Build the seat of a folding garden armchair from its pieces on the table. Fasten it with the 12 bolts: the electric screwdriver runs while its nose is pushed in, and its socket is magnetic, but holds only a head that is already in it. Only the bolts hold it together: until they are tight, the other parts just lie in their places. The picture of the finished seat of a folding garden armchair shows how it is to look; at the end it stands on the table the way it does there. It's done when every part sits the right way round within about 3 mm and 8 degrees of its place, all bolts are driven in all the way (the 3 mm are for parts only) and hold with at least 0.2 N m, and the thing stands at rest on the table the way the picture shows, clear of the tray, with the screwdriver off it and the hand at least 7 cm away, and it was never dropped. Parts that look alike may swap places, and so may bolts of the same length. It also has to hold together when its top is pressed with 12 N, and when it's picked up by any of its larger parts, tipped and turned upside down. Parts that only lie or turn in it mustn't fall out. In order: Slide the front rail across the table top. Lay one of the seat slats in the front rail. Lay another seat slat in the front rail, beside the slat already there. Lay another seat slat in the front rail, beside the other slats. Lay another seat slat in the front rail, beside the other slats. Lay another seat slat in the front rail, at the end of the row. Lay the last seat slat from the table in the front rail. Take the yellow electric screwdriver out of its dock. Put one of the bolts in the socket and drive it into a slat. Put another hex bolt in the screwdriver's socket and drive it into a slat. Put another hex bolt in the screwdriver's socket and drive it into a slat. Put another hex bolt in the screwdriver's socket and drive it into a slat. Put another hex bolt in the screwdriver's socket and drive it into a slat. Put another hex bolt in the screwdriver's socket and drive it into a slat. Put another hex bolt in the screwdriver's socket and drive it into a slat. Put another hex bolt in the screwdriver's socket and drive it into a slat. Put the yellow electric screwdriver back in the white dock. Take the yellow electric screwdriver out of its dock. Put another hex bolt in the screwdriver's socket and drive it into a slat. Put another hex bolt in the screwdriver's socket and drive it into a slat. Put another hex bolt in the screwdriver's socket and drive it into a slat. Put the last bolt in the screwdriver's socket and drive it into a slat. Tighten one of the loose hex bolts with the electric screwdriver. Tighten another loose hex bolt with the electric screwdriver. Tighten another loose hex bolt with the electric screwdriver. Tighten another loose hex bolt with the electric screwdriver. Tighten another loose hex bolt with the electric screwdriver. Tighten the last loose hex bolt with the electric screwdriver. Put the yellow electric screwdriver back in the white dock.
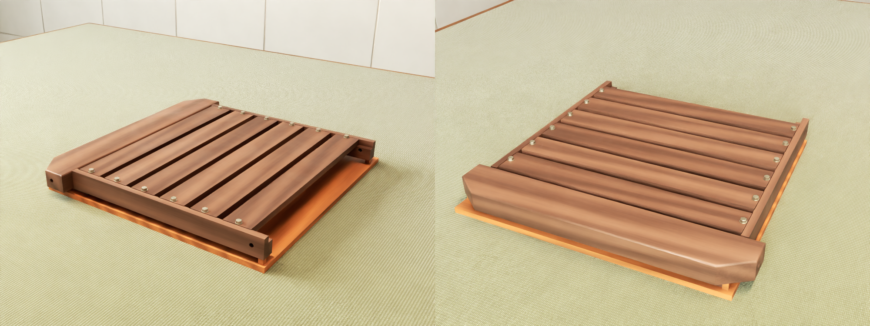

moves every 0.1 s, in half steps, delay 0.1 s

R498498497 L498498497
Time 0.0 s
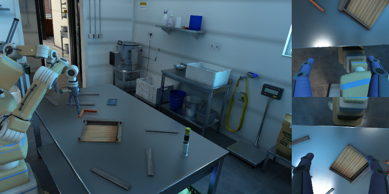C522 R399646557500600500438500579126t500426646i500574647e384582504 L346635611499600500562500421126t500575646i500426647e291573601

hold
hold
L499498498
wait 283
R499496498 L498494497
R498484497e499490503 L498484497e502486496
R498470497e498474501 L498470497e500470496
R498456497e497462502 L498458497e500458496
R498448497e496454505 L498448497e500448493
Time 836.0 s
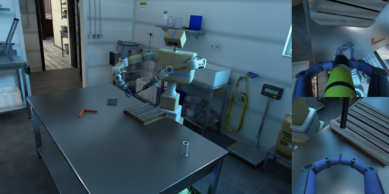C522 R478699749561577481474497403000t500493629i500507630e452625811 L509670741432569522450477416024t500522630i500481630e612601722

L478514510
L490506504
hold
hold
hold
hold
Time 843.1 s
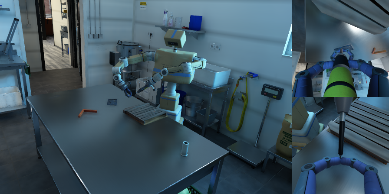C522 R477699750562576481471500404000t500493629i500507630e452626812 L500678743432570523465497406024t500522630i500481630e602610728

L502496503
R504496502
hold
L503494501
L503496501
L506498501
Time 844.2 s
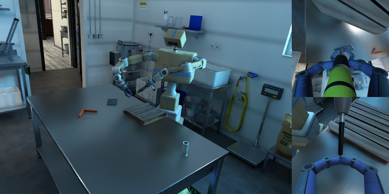C522 R477699750562576481471500404000t500493629i500507630e452626812 L500678743432570523465497406024t500522630i500481630e602610728

L503496501512490497500
L503498501498502501500
L506498501480518506500
L504496502488510503500
L503496501508494497500
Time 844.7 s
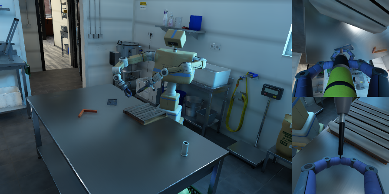C522 R477699749562576481471500404000t500493629i500507630e452626812 L500678743432570523462493408024t500522630i500481630e602610728

L503496501
L501496502502498499500
L502496503
L504496502498502501500
hold
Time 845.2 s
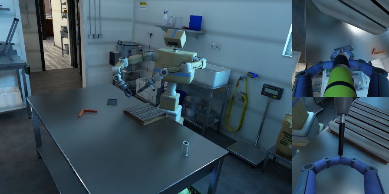C522 R477699750562576481471500404000t500493629i500507630e452626812 L500678743433570524465498406024t500522630i500481630e602611729

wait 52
Rt500502499
Rt500501500i500498499
Rt500499500i500501500
Rt500497500i500503500
Rt500495500i500505500
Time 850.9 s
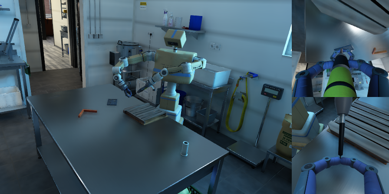C522 R477699750562576481471500404000t500493630i500507630e452626812 L500678743433570524464498407024t500522630i500481630e602611729

Rt500494500i500506500
hold
Rt500497500i500503500
Rt500498500i500503500
hold
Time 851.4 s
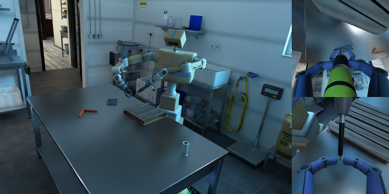C522 R477699749562576481471500404012t500486630i500514630e452626812 L500678743433570524464498407024t500522630i500481630e602611729

L506494501
R490486506495494503500 L518484495500498500500
R474474512488484508500e496468493 L536474489502496499500e526476481
R466476514476466515500 L557472478507490493500
R466484514465446523500 L571476467513482487500
R471494514460436526500 L577484461519476481500
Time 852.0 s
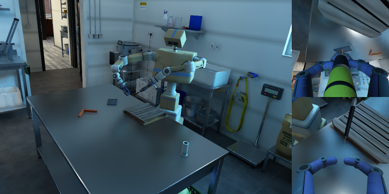C522 R471696752559579482489486402013t500485630i500515630e451621812 L508674739433571522470502405024t500522630i500481630e608607724

R473496513458434527500i500499500 L579488457524470478500
R473498513461432527500 L583492455525466477500
R473498513462430526500t500501500 L587492454524466478500
R473498513464430525500t500503499i500498499 L589494453523464476500e551482484
R474500514464430525500t500504499i500496498e501478497 L589494453523464476500
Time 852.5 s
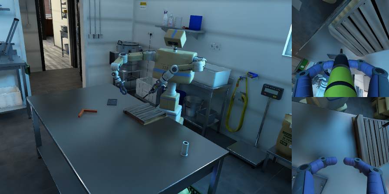C522 R463696754549586485551458425012t500485630i500514630e450615812 L529672727442579520500524403024t500522630i500481630e623603717

R472500515467428526500t500500501i500500501 L587494454521464477500
R471496514468428525500i500501501 L584492454519462478500
R472502515471426525500i500501502 L588500451518462477500
R471498514473424524500 L587494450518462477500
R471498514475424523500 L586492452518460479500
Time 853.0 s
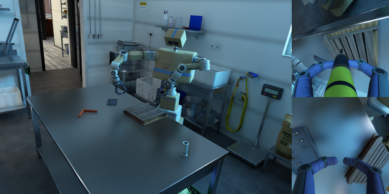C522 R454697758538592489591461487011t500486630i500513631e450610812 L551672714452586516537537415024t500522630i500481630e636598714

R473498513476424522500t500501500i500499500 L584492454516458480500
R473498513478422521500 L584492454515458479500
R473498513480422520500 L584492454515460479500
R471498514482422521500e502498496 L586492452513460480500
R471498514482422521500 L586492452510458479500e522488505
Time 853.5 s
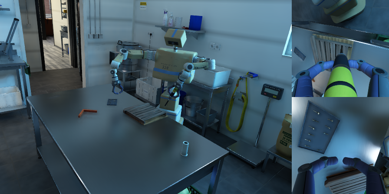C522 R446697761527596492581482556009t500487631i500513631e450605812 L572671701463592513571537441024t500522630i500481630e648596713

R471498514486422519500e501504494 L584494454509458480500
R468496513486420519500 L581490453509456480500e514482503
R472502515490420518500t500501500i500499500e502508492 L584498456509456480500
R470498512490418518500t500500499 L579492452505456482500e504482502
R473504517494420516500t500501500e502508492 L580498454505458482500e502484503
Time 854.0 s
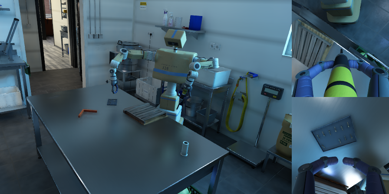C522 R438698764516599495531500595009t500487630i500512631e450605813 L592670690474596509592528473024t500522630i500481630e654593714

R471498514495420518500 L581492453504456483500e496478505
R472502515496420517500e501510494 L584496454504456483500
R473498513498418515500 L584494454501456483500
R476498511500430512500i500499500 L581494453501456483500
R482500509502444511500e504504491 L586498452501454483500
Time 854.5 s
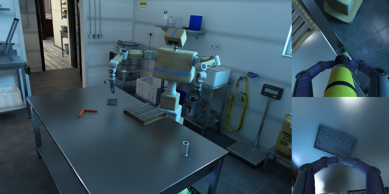C522 R429699768503600499453503588007t500488630i500512631e450605813 L615670675487599504598512515024t500522630i500481630e656588715

R490496504500466507500 L583494452498454485500
R498496504 L579494457496458486500
L567492464497464488500
L549494476498474489500
L526494488497486492500e476504499
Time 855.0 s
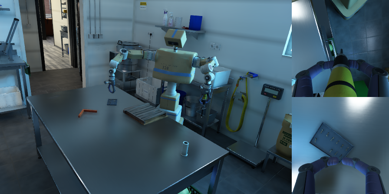C522 R426699768499600499436500577006t500488631i500511631e450605813 L635670663498600501586502550024t500522630i500481630e652591714

L511496498498494497500
hold
hold
L502496506
hold
hold
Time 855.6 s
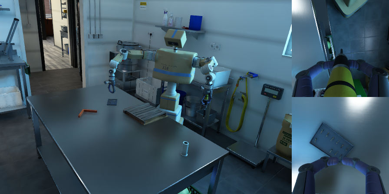C522 R426699768500600499436500577006t500488631i500511631e450606813 L636670662500600500584500554024t500522630i500481630e650591714

hold
hold
hold
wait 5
B500500497
B500500491
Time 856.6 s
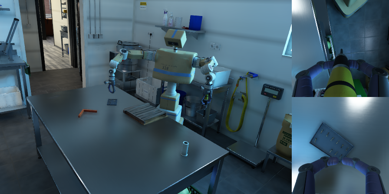C522 R426699768500600499436500577006t500488631i500511631e450606813 L636670662500600500584500554024t500522630i500481630e650591714

B500500482
B500500472
B500500462
B499500453
B499500445
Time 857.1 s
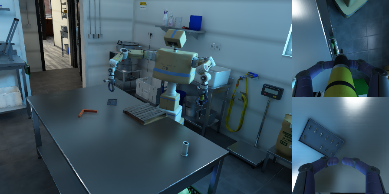C522 R423699781499600499443500582006t500488631i500511631e450606824 L624670658500600500588500547024t500522630i500481630e642591709

B500500438
B500500431
B499500427
B499499422
B500499418
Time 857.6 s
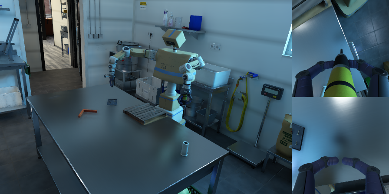C522 R419699815499600500461500592006t500488631i500511631e455606856 L591670654500600500596500528024t500522630i500481630e615591700

L503496505 B500500416
B499500416
B499500415
B499500417
B499500419
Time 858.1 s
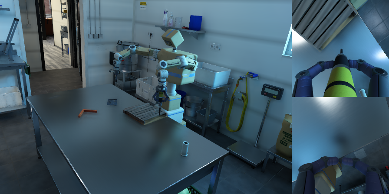C522 R426699865499600500489500599006t500488631i500511631e473606893 L543670660500600500600500499024t500522630i500481630e579591696

B500500423
B500500429
B499499436
B499499442
B500500450
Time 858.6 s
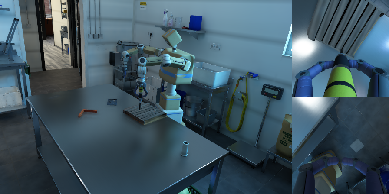C522 R448699911499600500520500598006t500488631i500511631e497606921 L498670680500600500595500469024t500522630i500481630e547591703

B500500459
B500500468
B500500478
B500500487
hold
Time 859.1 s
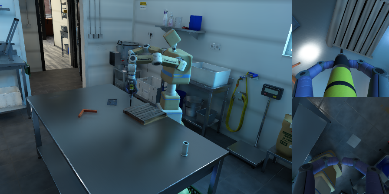C522 R461699929499600500533500595006t500488631i500511631e513606932 L480670694500600500590500457024t500522630i500481630e531591710

hold
hold
hold
hold
hold
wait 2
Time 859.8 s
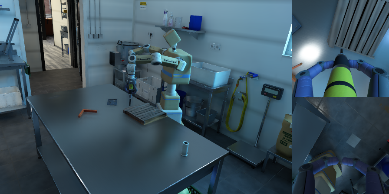C522 R463699930499600500534500594006t500488631i500511631e513606933 L479670695500600500589500455024t500522630i500481630e531591710

hold
hold
L506496501
hold
hold
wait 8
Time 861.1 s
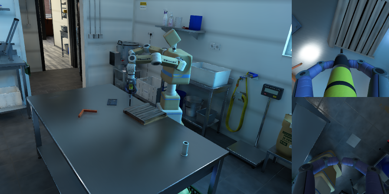C522 R463699930499600500534500594006t500488631i500511631e513606933 L479670695500600500589500455024t500522630i500481630e531591710

hold
hold
Li500529479
hold
hold
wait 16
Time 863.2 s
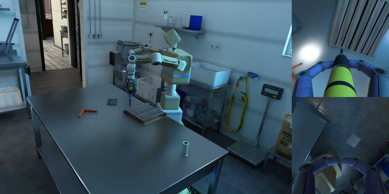C522 R463699930499600500534500594006t500488631i500511631e513606933 L479670695500600500589500455024t500522630i500481630e531591710

hold
hold
hold
hold
hold
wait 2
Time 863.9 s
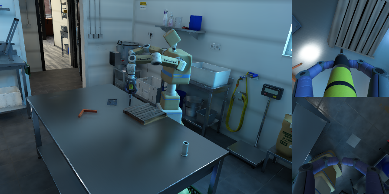C522 R463699930499600500534500594006t500488631i500511631e513606933 L479670695500600500589500455024t500522630i500481630e531591710

hold
hold
hold
hold
hold
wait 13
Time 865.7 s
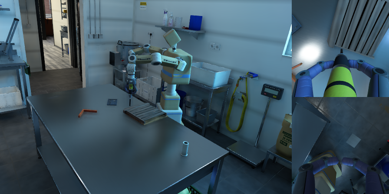C522 R463699930499600500534500594006t500488631i500511631e513606933 L479670695500600500589500455024t500522630i500481630e531591710

hold
hold
hold
hold
hold
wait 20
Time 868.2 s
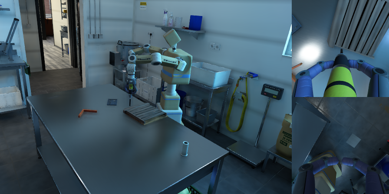C522 R463699930499600500534500594006t500488631i500511631e513606933 L479670695500600500589500455024t500522630i500481630e531591710

hold
hold
hold
hold
hold
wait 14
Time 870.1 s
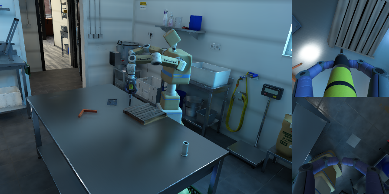C522 R463699930499600500534500594006t500488631i500511631e513606933 L479670695500600500589500455024t500522630i500481630e531591710

hold
hold
hold
hold
hold
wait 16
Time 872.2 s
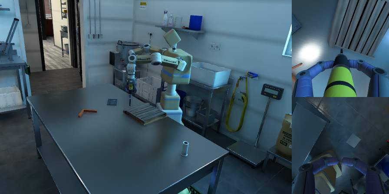C522 R463699930499600500534500594006t500488631i500511631e513606933 L479670695500600500589500455024t500522630i500481630e531591710

hold
hold
hold
hold
hold
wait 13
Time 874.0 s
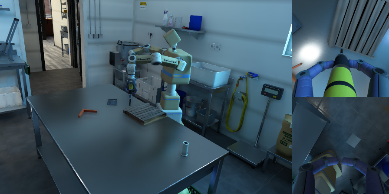C522 R463699930499600500534500594006t500488631i500511631e513606933 L479670695500600500589500455024t500522630i500481630e531591710

hold
hold
hold
hold
hold
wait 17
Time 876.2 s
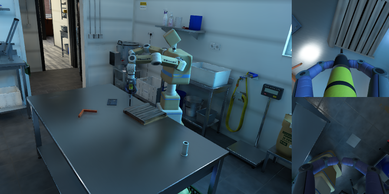C522 R463699930499600500534500594006t500488631i500511631e513606933 L479670695500600500589500455024t500522630i500481630e531591710

hold
hold
hold
hold
hold
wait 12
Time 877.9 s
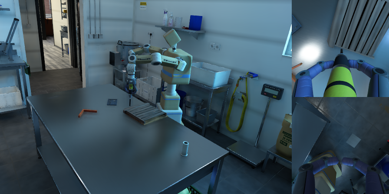C522 R463699930499600500534500594006t500488631i500511631e513606933 L479670695500600500589500455024t500522630i500481630e531591710

hold
hold
hold
hold
hold
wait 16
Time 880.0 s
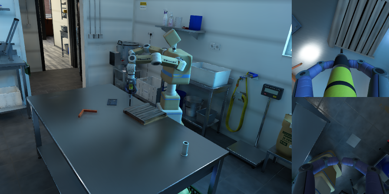C522 R463699930499600500534500594006t500488631i500511631e513606933 L479670695500600500589500455024t500522630i500481630e531591710

hold
hold
hold
hold
hold
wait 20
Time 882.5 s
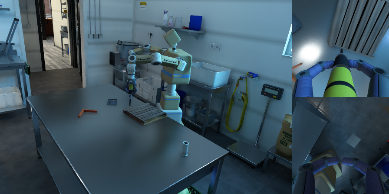C522 R463699930499600500534500594006t500488631i500511631e513606933 L479670695500600500589500455024t500522630i500481630e531591710

hold
hold
hold
hold
hold
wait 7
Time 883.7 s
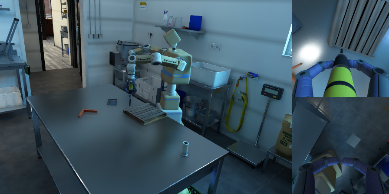C522 R463699930499600500534500594006t500488631i500511631e513606933 L479670695500600500589500455024t500522630i500481630e531591710

hold
hold
hold
hold
hold
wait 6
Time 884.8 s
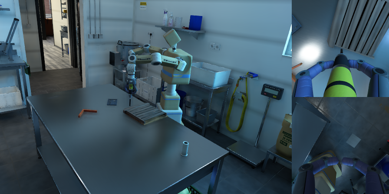C522 R463699930499600500534500594006t500488631i500511631e513606933 L479670695500600500589500455024t500522630i500481630e531591710

hold
hold
hold
hold
hold
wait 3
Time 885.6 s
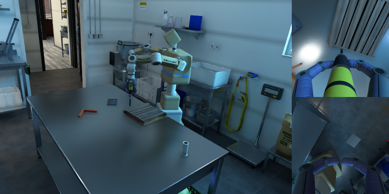C522 R463699930499600500534500594006t500488631i500511631e513606933 L479670695500600500589500455024t500522630i500481630e531591710

hold
hold
hold
hold
hold
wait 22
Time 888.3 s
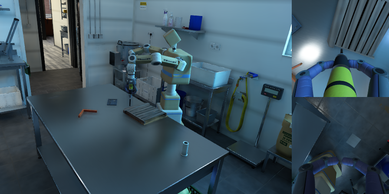C522 R463699930499600500534500594006t500488631i500511631e513606933 L479670695500600500589500455024t500522630i500481630e531591710

hold
hold
hold
hold
hold
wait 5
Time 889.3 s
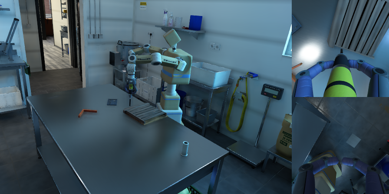C522 R463699930499600500534500594006t500488631i500511631e513606933 L479670695500600500589500455024t500522630i500481630e531591710

L504500502503498501500
L496510505506488501500
L491520508510482501500
L491522508510482501500e478532526
L496516505507486500500
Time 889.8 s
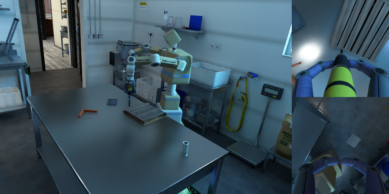C522 R463699930499600500534500594006t500488631i500511631e513606933 L477672696500600504592502462024t500522630i500481630e528595713

L502510503504492500500
L506504501
L506504501
L506504501
L507504500
